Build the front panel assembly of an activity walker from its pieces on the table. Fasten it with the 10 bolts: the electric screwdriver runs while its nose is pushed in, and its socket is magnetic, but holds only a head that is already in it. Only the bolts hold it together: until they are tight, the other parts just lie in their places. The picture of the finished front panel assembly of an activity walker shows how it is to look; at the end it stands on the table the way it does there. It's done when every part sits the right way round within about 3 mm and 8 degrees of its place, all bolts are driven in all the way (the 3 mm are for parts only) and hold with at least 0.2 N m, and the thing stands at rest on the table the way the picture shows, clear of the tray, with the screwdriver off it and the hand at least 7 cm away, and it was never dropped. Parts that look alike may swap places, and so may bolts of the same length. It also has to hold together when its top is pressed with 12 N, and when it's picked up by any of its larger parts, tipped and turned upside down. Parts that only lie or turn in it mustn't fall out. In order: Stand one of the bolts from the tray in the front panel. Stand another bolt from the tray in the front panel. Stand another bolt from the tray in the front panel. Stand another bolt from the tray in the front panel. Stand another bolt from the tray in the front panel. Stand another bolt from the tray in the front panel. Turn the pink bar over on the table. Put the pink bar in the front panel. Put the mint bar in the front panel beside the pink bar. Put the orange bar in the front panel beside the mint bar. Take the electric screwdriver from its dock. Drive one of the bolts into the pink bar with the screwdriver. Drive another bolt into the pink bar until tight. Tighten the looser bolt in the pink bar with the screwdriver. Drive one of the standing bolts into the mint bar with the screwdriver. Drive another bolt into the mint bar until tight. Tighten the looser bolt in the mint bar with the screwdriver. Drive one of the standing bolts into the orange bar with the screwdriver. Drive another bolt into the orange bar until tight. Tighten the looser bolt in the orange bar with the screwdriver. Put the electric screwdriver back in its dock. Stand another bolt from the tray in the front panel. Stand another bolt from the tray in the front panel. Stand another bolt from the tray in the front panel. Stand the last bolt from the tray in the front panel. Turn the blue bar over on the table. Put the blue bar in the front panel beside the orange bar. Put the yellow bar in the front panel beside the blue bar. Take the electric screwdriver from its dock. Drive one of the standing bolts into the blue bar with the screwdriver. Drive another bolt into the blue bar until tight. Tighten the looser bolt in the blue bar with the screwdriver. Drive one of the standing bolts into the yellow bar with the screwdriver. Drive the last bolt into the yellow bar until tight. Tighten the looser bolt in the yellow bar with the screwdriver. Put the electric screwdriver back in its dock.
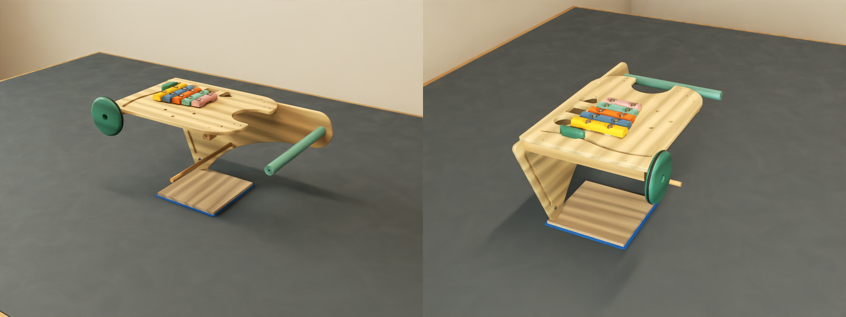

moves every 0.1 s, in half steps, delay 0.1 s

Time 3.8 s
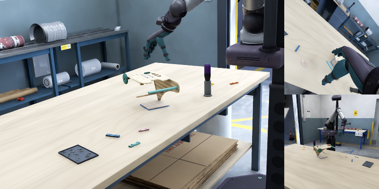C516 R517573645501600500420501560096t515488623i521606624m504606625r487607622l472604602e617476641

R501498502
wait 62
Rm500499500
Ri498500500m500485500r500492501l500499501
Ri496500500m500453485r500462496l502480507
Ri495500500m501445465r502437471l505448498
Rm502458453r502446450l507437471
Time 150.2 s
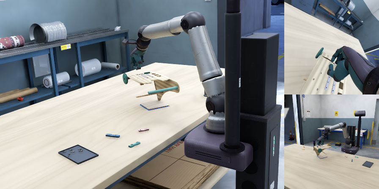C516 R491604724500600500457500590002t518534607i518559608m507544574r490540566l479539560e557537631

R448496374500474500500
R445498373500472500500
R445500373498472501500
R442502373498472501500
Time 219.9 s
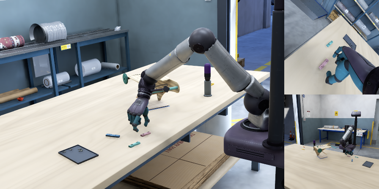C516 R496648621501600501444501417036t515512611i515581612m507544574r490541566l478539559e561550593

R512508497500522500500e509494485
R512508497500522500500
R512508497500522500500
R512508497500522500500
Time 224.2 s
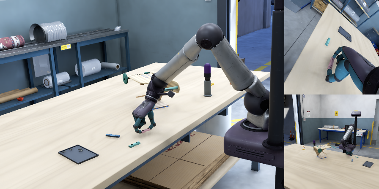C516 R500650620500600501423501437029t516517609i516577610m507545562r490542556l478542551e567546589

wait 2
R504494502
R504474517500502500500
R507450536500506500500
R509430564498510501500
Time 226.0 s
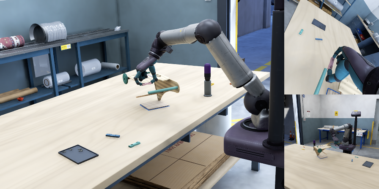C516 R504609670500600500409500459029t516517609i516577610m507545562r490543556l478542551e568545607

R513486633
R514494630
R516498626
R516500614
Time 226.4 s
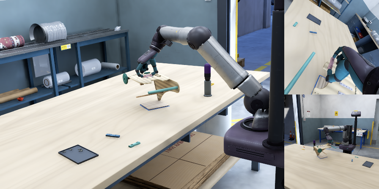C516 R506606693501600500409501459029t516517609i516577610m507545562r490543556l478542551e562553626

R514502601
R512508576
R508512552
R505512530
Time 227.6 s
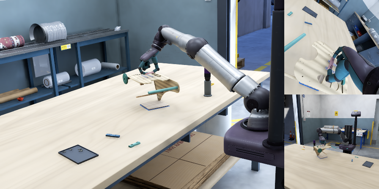C516 R508608715500600500409500459028t516517608i516577610m507545562r490543556l478542551e564567649

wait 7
R502502499500502500500
R502506499500504500500
R502510499501506502500
R503512498501506502500
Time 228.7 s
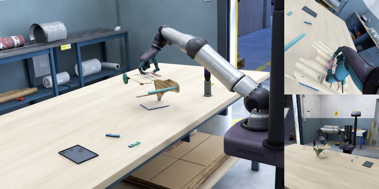C516 R508609715500600500408500460028t516517608i516576609m507545562r490543556l478542551e564567648

R503510498
R502508499500502500500
R503506501
R502506499
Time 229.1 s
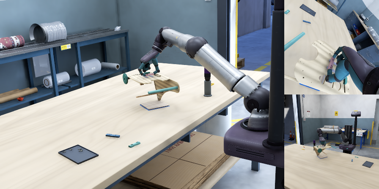C516 R508610715500600500407500463028t516517608i516576609m507545562r490543556l478542551e563566647

R502506499
R501506497
R502506499
R502506499
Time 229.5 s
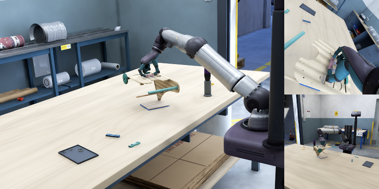C516 R508612715500600500407500463028t516517608i516576609m507545562r490543556l478542551e563566646

R502506499
R502504499
R502504499
hold
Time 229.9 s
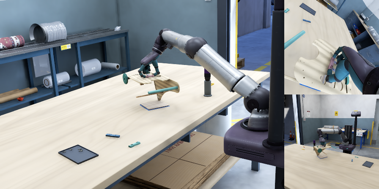C516 R508613715500600500407500463028t516517608i516576609m507545562r490543556l478542551e562566646

hold
hold
R502498499i500498499
hold
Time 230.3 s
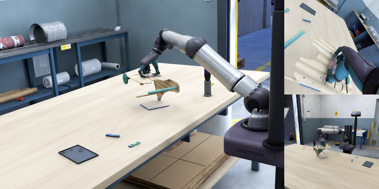C516 R508613715500600500407500463028t516517608i516576609m507545562r490543556l478542551e562566646

hold
Rt500507498i501494497
hold
hold
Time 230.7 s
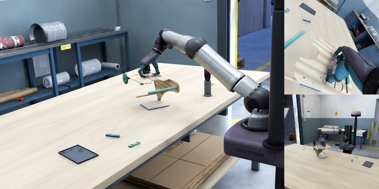C516 R508613715500600500407500463028t515517608i516576608m507545562r490543556l478542551e562566646

Rt501505499i501496499m500500501
Rt501504499r500500501l500499501
Rm500500502
Rt500504499m500499502r500500502
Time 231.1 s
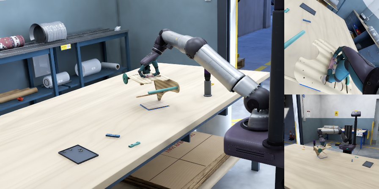C516 R508613715500600500407500463028t516518607i517576608m507545563r490542556l478542552e562566646

Rm500499502l501500501
Ri500496499
Rm500500501r500499501l501499501
Rm500500501l500499501
R504500499500496500500r500499501
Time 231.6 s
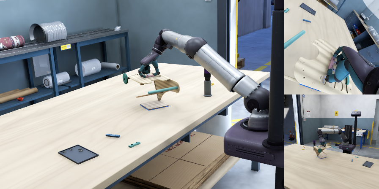C516 R508613715500600500407500463027t516518607i516576608m507544566r490542558l479541553e562566646

Rm500500501l500500501
hold
hold
hold
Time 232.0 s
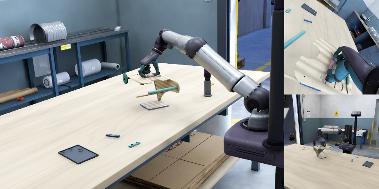C516 R509613715500600500408500461027t516518607i516576608m507544567r490541559l478540554e562566647

hold
hold
hold
Rt500502500i500497500
Rt500501500i500499500
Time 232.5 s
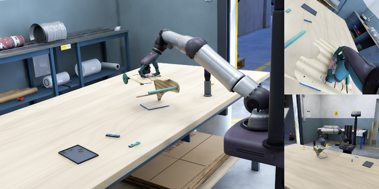C516 R509613715500600500408500461027t516518607i516576608m507544567r490541559l478540554e562566647

Rt500499500i500501500
Rt499496501i499503501
Rt499495503i499504503
hold
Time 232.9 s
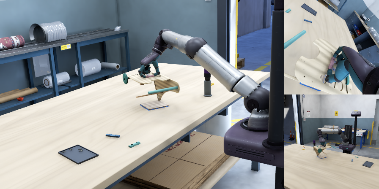C516 R509613715500600500408500461031t515515608i516578609m507544567r490541559l478540554e562566647

Rt499497504i499504505m500500503r500500502l500500502
R502500499t499497504i500504505m500499505r500500503l500499504
R502498499i500505504m500500505r500500503
R502500499t499496503i500505503m500500504r500500503l501499503
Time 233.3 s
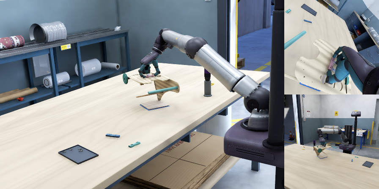C516 R509612715500600500408500461034t514513611i515579612m507544569r490541561l478540556e562566647

R502498499t500496502i499505502
R502492499m500500502r500500502
R503482501r500500502l500500501
R503472501t501499500i500501500
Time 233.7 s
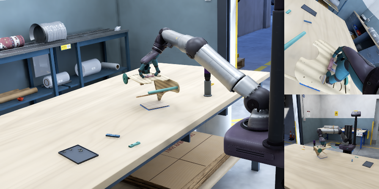C516 R508611715500600500408500461040t514509614i515585615m507544574r490541564l479539559e563566647

R502464499t501502499i501498499r500499501
Ri501498498
R502486499t500502499
Ri500499499
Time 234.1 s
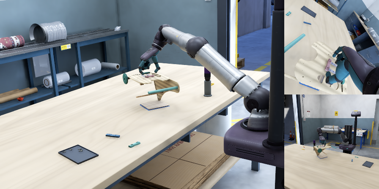C516 R508607715500600500408500461038t515511613i515583614m507544574r490540566l479539559e564566648

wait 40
R502498499
R502496499
hold
hold
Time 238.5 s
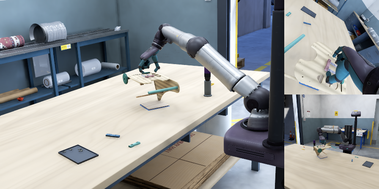C516 R508606715500600500408500461037t515511613i515583614m507544574r490540566l479539559e564566648

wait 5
R502498496
R500492478500502500500
R497484456500506500500t501503496i501495494
R491484425500512500500t501505494
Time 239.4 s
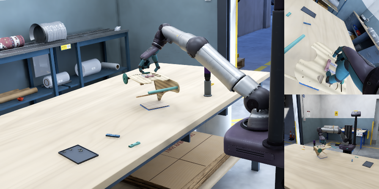C516 R509606715500600500408500462037t515511613i515583614m507544574r490540566l479539559e564565647

R489488400500518500500i501496495
R485496383502522499500t500503497i500496499
R484500374502524499500i500499500
R483500372500524500500t500503499i500496499m500500499r500500499l500500499
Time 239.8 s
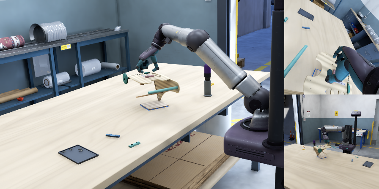C516 R506604700500600500404500470029t516516607i516577607m507544574r490540566l479539559e562554629

R485500371500524500500t501506499i501494499m500500497r500500497l500500497
R484506374500524500500l501500497
R482516375500524500500t501500500i500501501m500500501r500500502l500500501
R482526378499524498500t500498500r500500502l500500502
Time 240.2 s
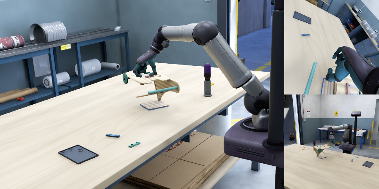C516 R503604678500600501401500485021t516521606i517571607m507544572r490540563l479539557e568545606

R481532381499524498500
R482538382500524500500r500500501l500500501
R483542384500520500500i500501500
R485544383500514500500
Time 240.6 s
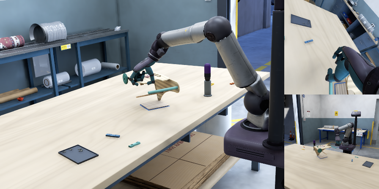C516 R499610657500600500400500499024t516520606i517574608m507544574r490540565l479539559e576540590

R484546386
R485548383
R485552383
R487552382
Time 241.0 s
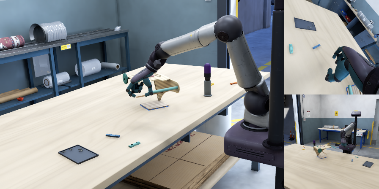C516 R496619634500600500400500506025t516519606i517575608m507544574r490540566l479539559e584539576

R487548386
R487548389
R486548395e509512456
R488548405
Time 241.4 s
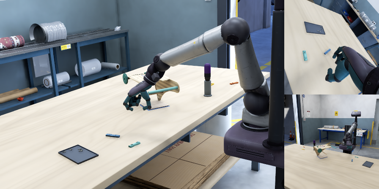C516 R493627617500600500400500506025t516519606i517575608m507544574r490540566l479539559e586541570

R490546420
R493544445
R497540466
R499528484
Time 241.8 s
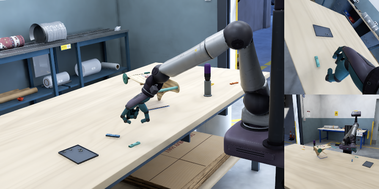C516 R491635602500600500400500506025t516519606i517575608m507544574r490540566l479539559e586543563

R501516494
hold
hold
hold
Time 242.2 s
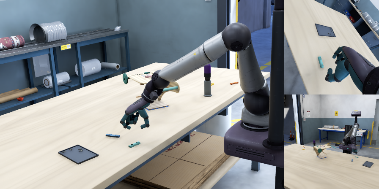C516 R490639600500600500400500506025t516519606i517575608m507544574r490540566l479539559e585544563

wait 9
R502500499500496500500t499493505i499508506
R499504496501480502500t499490509i499510508
R496510493501462502500i499508507
R494514492500452500500
